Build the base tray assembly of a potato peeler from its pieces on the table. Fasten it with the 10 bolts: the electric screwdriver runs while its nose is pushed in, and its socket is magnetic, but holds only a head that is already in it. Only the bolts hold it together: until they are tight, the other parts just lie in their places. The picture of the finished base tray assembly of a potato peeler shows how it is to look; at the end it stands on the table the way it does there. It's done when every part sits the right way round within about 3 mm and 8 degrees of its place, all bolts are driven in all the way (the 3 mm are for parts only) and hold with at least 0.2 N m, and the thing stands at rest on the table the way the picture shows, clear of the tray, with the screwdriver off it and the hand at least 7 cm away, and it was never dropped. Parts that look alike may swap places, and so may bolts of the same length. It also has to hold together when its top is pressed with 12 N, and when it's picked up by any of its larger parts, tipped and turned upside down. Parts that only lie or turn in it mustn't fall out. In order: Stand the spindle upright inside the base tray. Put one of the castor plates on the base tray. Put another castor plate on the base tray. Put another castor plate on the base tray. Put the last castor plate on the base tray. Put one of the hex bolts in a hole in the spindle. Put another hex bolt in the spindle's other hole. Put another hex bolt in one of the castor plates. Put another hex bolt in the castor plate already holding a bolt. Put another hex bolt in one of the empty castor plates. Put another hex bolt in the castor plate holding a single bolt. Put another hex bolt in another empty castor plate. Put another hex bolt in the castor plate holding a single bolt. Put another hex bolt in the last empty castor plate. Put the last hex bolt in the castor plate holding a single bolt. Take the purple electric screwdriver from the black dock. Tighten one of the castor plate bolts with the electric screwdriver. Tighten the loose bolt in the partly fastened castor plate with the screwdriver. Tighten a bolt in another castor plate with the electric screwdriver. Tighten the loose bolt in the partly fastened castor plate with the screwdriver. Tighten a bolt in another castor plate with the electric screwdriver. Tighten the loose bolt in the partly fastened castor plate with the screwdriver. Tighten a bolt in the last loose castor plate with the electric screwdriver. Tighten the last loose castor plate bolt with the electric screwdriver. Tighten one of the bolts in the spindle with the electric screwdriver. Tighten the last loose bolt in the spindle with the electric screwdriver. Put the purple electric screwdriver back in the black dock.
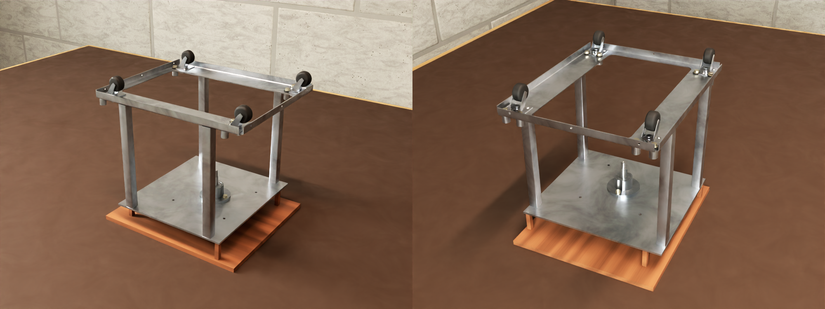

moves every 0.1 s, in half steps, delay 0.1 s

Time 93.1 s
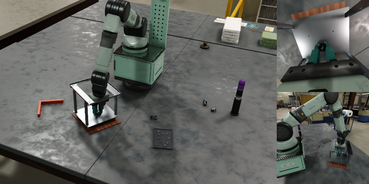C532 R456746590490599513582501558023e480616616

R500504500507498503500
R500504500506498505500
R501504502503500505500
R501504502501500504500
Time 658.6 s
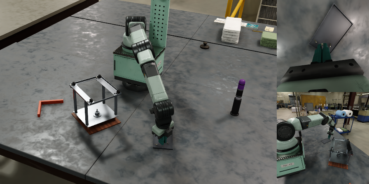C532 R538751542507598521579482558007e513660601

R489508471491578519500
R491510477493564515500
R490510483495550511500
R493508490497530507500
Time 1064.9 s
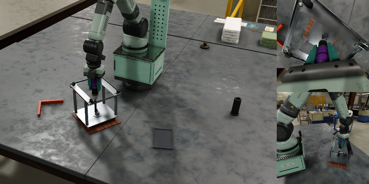C532 R454712594500600500598500481033e476590641

hold
hold
hold
hold
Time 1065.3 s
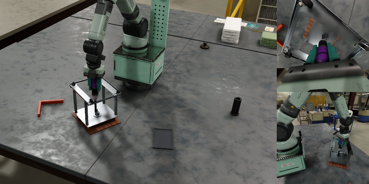C532 R454712594500600500598500481033e476591641

hold
hold
R500506500
hold
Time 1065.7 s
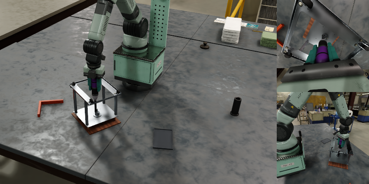C532 R454712594500600500598500481033e476591641

R500508500
hold
hold
hold
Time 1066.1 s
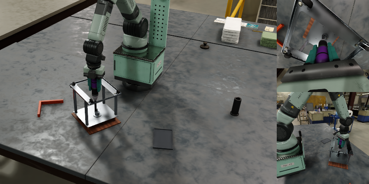C532 R454712594500600500598500481033e476591640

hold
R501508502
hold
hold
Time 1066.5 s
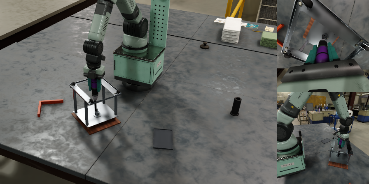C532 R454713594500600500598500481033e476591640

hold
R500508500
hold
hold
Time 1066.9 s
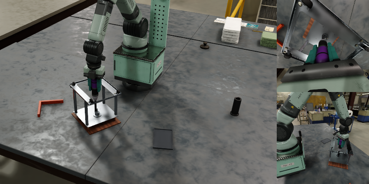C532 R454713594500600500598500481033e476591640

hold
hold
R500508500
hold
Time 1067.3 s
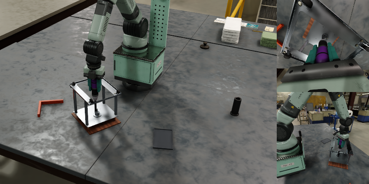C532 R454713594500600500598500481033e476591640

hold
hold
R501508502
hold
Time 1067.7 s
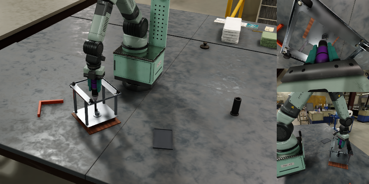C532 R454713594500600500598500481033e476591640

hold
hold
R500508500
hold
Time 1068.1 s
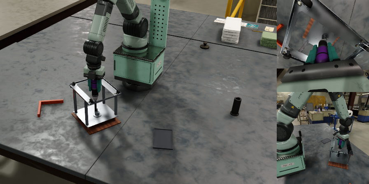C532 R454713594500600500598500481033e476591640

hold
hold
hold
hold
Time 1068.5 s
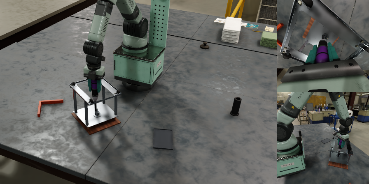C532 R454713594500600500598500482033e476591640

hold
Re491504501
hold
hold
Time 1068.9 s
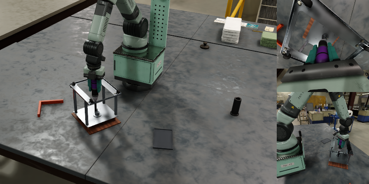C532 R454713594500600500598500481033e475591640

hold
hold
hold
hold
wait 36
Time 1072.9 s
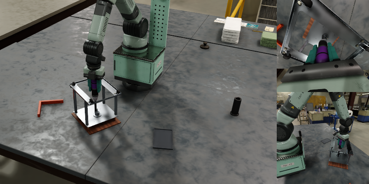C532 R454713594500600500598500481033e475591640

hold
hold
hold
hold
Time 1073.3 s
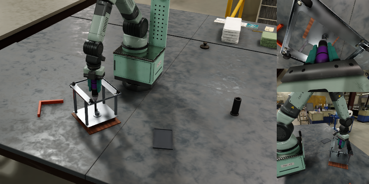C532 R454713594500600500598500481033e475591640

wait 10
R501504502
R501498502
R500486500
R500472500
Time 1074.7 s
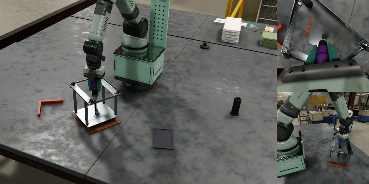C532 R454713594500600500598500481033e475591641

R500446500
R500424500
R499408498
R499400498
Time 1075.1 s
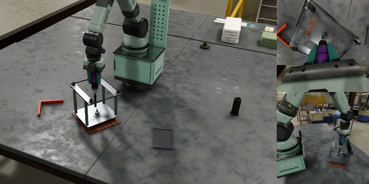C532 R454701594500600500598500481033e478586646

R499392498
R500394500
R510400500
R522412499502498499500
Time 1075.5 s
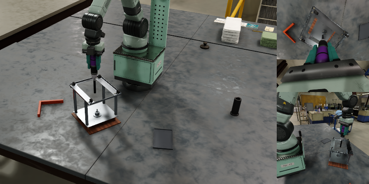C532 R454679594500600500598500481033e483580657

R543434499506496498500
R565456498510494497500
R584474497512492496500
R597486495512490496500
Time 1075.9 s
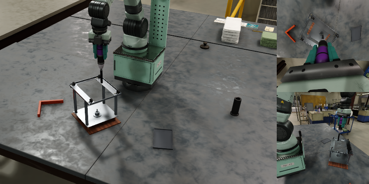C532 R462667594501600504599500483033e488577662

R603496495510490497500
R605502496512488499500
R601508497513490501500
R605514499513490501500
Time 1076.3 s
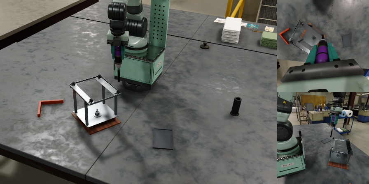C532 R486666592502599514600500492033e493576660

R603516500510490500500
R604518502510490503500
R602516501508490504500
R603516503505490504500
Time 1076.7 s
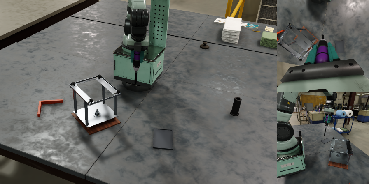C532 R508670592498598521600502499033e499578655

R600516505505490504500
R601516507505490504500
R600516509503492505500
R602516508502490506500
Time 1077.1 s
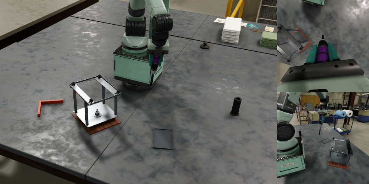C532 R529673593493597525600505507033e506581649

R603514510501490504500
R599514511501490504500
R601514514500490503500
R605514516498490504500
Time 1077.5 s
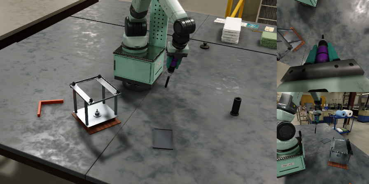C532 R551677596487596525599509514033e515585643

R602514515497490502500
R606514518496490501500
R602514518496490501500
R601514521494490499500
